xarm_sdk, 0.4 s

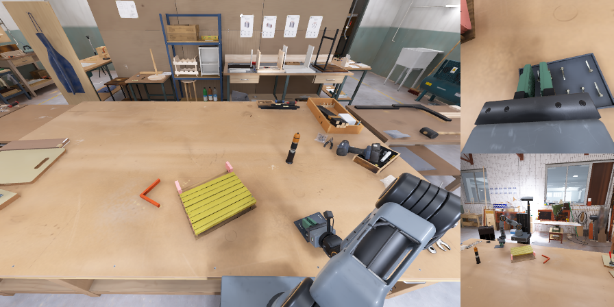R 395 -174 791, 86 26 -44, 29 -96 0, 13. Base. Camera 25 167 1507, 76 1 -65, 1 -100 0
arm.set_servo_cartesian([395.4, -173.7, 790.8, -179.5, -63.7, 16.6])
arm.set_gripper_position(115)
base.move(0.0, 0.0, 0.0)

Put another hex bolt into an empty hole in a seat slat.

arm.set_servo_cartesian([396.0, -173.6, 785.2, -179.5, -63.7, 16.5])
arm.set_gripper_position(255)
base.move(0.2, 0.0, 0.0)
